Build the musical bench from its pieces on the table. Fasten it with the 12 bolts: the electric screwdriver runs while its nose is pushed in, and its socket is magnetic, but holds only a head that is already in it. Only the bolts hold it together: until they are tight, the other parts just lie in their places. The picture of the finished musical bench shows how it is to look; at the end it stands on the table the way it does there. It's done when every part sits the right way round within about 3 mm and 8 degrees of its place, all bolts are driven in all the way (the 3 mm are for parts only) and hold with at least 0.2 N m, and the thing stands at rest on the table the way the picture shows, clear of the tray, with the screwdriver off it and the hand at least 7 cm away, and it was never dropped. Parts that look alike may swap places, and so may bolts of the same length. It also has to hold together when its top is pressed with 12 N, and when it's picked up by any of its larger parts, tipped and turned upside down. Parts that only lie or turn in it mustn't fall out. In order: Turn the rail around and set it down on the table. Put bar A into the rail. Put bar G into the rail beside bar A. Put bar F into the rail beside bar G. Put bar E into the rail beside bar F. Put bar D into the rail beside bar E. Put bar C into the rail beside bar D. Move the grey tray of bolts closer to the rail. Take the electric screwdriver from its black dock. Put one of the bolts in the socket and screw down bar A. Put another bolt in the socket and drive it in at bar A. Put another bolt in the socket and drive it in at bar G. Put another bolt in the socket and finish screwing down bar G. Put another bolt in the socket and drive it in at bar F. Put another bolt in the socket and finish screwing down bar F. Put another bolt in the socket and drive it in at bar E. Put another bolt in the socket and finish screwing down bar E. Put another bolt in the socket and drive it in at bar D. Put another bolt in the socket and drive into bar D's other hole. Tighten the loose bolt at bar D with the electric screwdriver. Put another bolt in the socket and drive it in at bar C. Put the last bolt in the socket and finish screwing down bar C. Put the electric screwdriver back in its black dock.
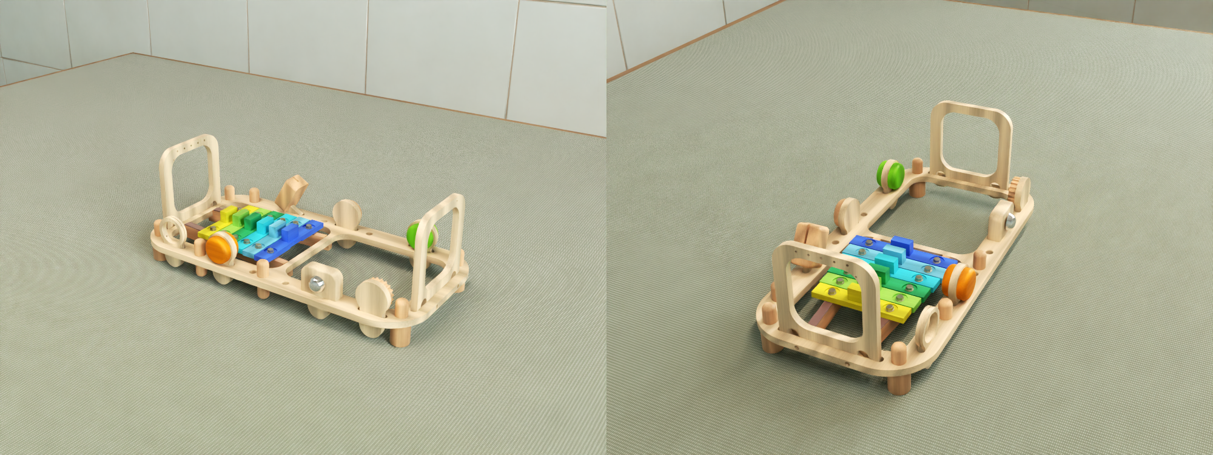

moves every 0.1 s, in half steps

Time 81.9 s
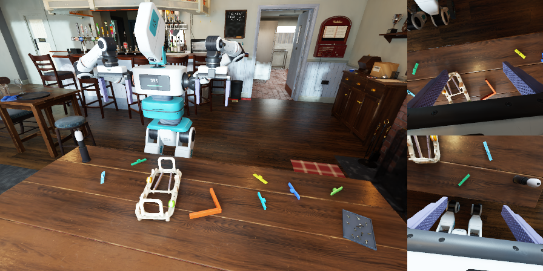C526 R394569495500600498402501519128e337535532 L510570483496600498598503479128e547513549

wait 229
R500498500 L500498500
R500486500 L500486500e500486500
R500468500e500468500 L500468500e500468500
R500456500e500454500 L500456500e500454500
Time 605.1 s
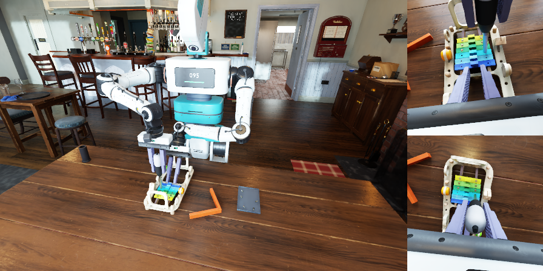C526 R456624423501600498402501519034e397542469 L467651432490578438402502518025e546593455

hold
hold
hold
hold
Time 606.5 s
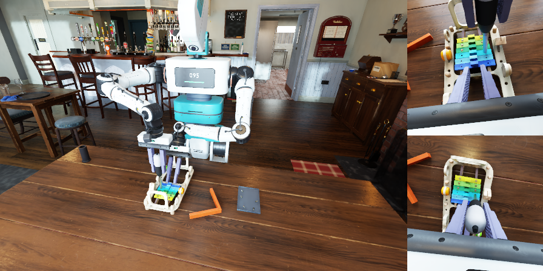C526 R456624423501600498402501519034e397542469 L467651432490578438402502518025e546593455

R500508500
hold
hold
R500510500
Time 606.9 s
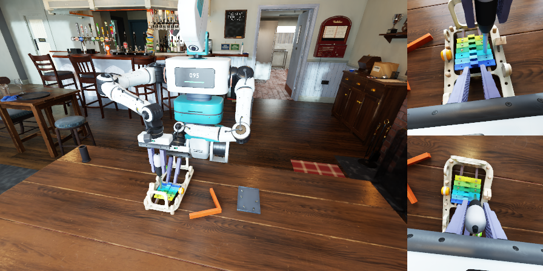C526 R456624423501600498402501519034e397542469 L467651432490578438402502518025e546593455

hold
hold
hold
hold
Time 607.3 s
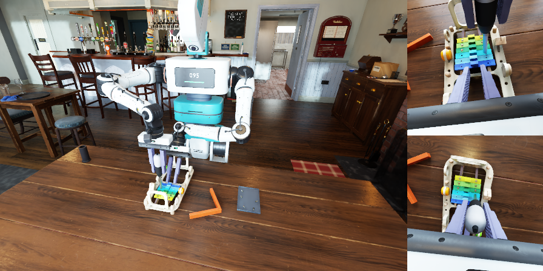C526 R456625423500600498402501519034e397543469 L467651432490578438402502518025e546593455

hold
hold
R500510500
R498510500
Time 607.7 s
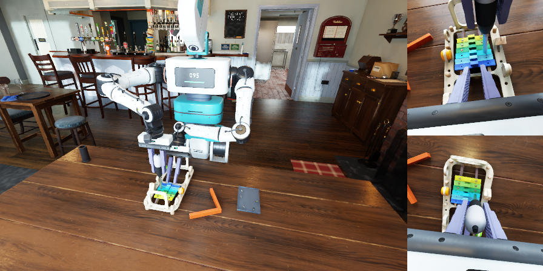C526 R456625423500600498402501519034e397543469 L467651432490578438402502518025e546593455

hold
hold
hold
hold
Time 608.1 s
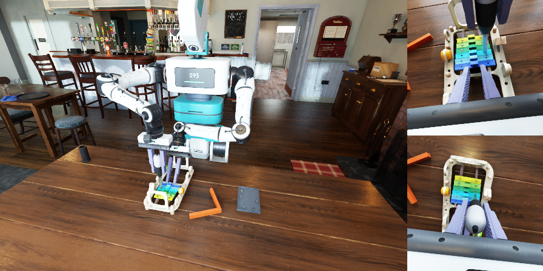C526 R456625423501600498402501519034e397543469 L467651432490578438402502518025e546593455

hold
hold
hold
R500510500
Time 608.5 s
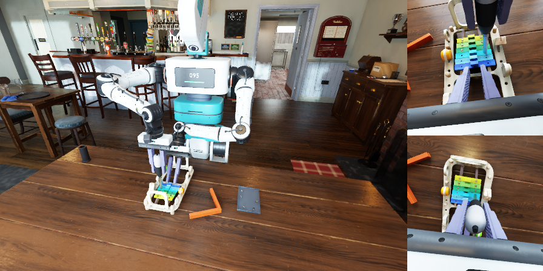C526 R456625423501600498402501519034e397543469 L467651432490578438402502518025e546593455

hold
hold
hold
hold
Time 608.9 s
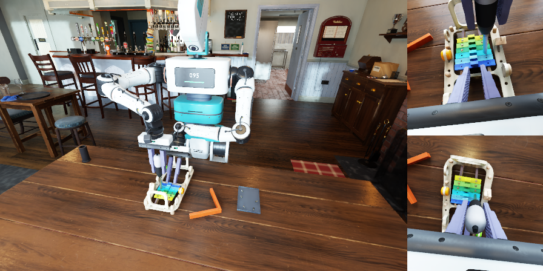C526 R456625423501600498402501519034e397543469 L467651432490578438402502518025e546593455

R498510500
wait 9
R500506500
R500502500
R498498500
R498496500
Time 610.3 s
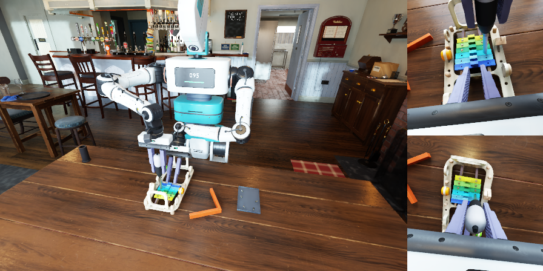C526 R456624423501600498402501519034e397543469 L467651432490578438402502518025e546593455

R498492498
R499484494
R500476490
R500478490
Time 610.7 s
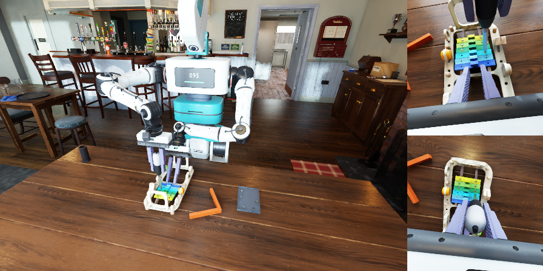C526 R455622422501600499402501519034e397542469 L467651432490578438402502518025e546593455

hold
hold
hold
hold
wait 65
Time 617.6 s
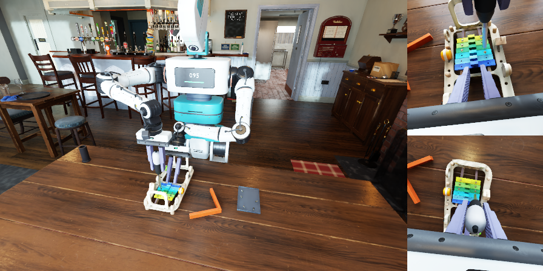C526 R455620422501600498402501519034e397541468 L467651432490578438402502518025e546593455

R500488500 L502500502
R500470500 L501488504
R500452498 L503472505
R501440496e502466500 L506464503
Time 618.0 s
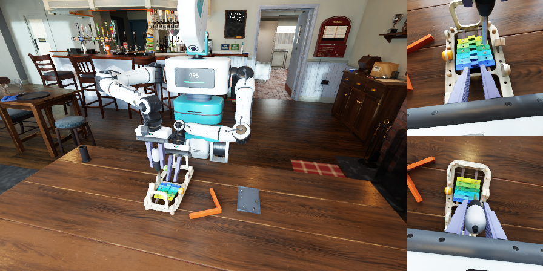C526 R455616421501600499402501519034e397538469 L467649433490578438402502518025e546593455

R507438495 L519454493
R514442492 L537440484500500498503
R525448486 L559446476
R534452480 L579468465500500500497
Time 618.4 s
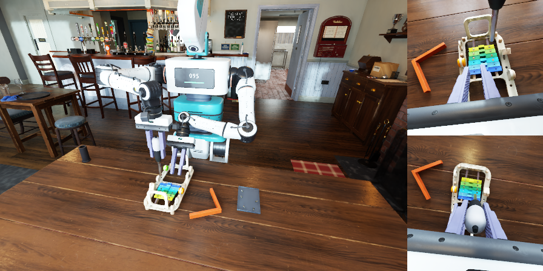C526 R458602419501600499402501519034e400532468 L476636430490578439402503519025e553588450

R541458477 L590488461
R545464475 L594498462500498500493
R543464475 L594502462
R543462475e551478487 L592502461
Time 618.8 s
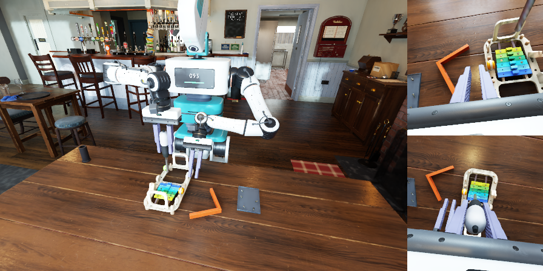C526 R468593414501600499402501519034e410528463 L496635421490578439402502518019e576583450

R540466479 L592502461
R534472482 L596502464500500500497
R523480486 L596502464
R509490493500502500500 L594502462
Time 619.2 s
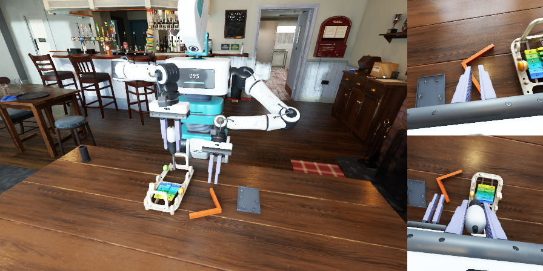C526 R475587410501600499402501519034e420525461 L517635412490578439402502518016e599574457

L585502466507486509500
L571502476518460527500
L554502483524440539500
L543502487527432543503
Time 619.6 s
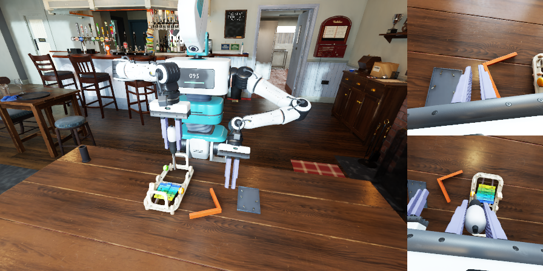C526 R475587409501600499402501520034e420525461 L533636407491583445402483491016e610567465

L536504490529426544500
L532504491528424539497
L528502493528422537500
L530502493526420535500
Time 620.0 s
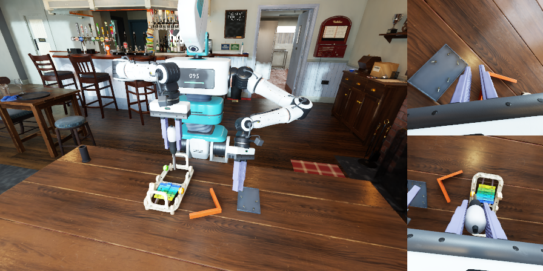C526 R475587409501600499402501520034e420525461 L539637406491591460434464434019e612566466

L529504495525418531500
L527504495526418527494
L527504495524418525500
L527510495524416523500
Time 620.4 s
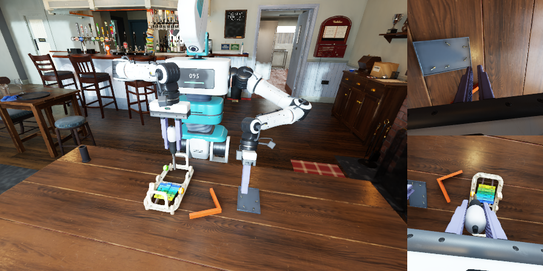C526 R475587409501600499402501520034e420525461 L544637406492596473495473404012e611568466

L525516496523414520500e488506490
L525520496524414516500
L525522498522412512500
L520526499521412508500
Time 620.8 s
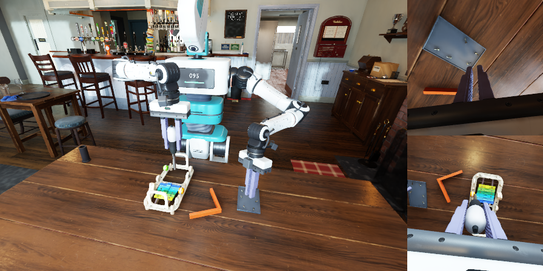C526 R475587409501600499402501520034e420525461 L548641404492599486560493420012e608570464

L518532499520414503500
L517536497520414501500
L517538497514434500500
L515536496508464499500
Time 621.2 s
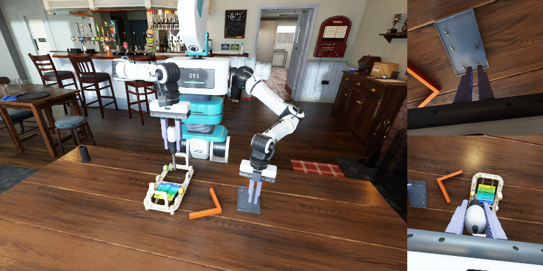C526 R475587409501600499402501520034e420525461 L551649402496600497595503469012e602575461

L511526498502486498500
L504510499500496500500
hold
hold
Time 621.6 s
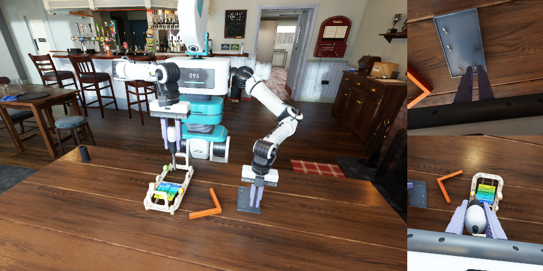C526 R475587409501600499402501520034e420525461 L553652402496600498597504476012e601577461

L500500500
hold
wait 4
L500510500500506500500
L500524502500514500500
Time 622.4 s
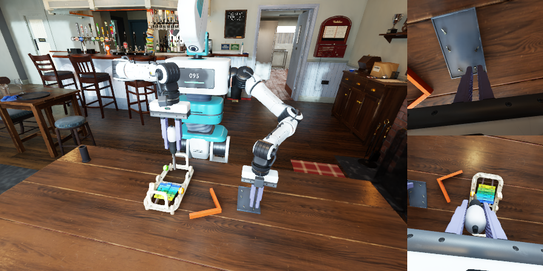C526 R475587409501600499402501520034e420525461 L553654402496600499596504472012e601577461

L500526502500514500500
L500520502
L500514502
L500508500
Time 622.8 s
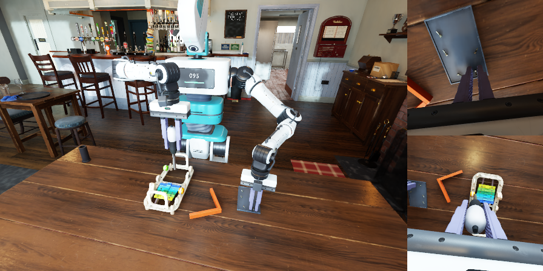C526 R475587409501600499402501520034e420525461 L553658402496600499595504468012e600578462

L500504500
L500504500
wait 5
L500502500500500500497
hold
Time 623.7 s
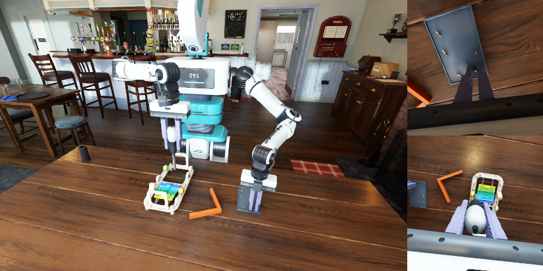C526 R475587410501600499402501520034e420525461 L553658402496600499595503468012e600579462

hold
L500502500500500500497
hold
hold
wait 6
